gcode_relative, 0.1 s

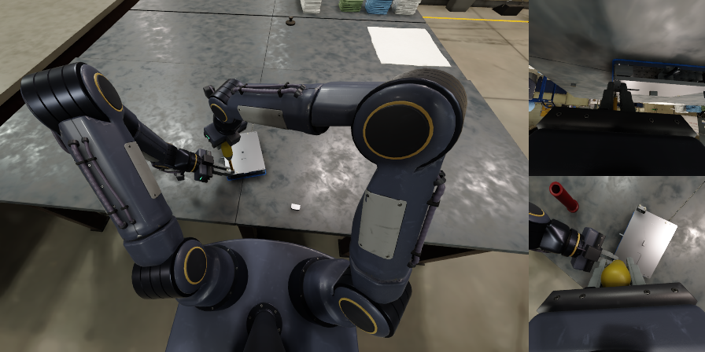R 432 180 214, 27 29 -92, 73 -68 0, 34. L 421 195 54, 23 -73 -64, 96 29 0, 10. Base. Camera 39 8 691, 51 5 -86, 11 -99 0

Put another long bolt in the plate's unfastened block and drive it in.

T1 G91 G1 X-0.4 Y0.0 Z-1.0 A0.0 B0.0 C0.0 S0.4
T2 G91 G1 X0.0 Y0.0 Z0.0 A0.0 B0.0 C0.0 S0.0
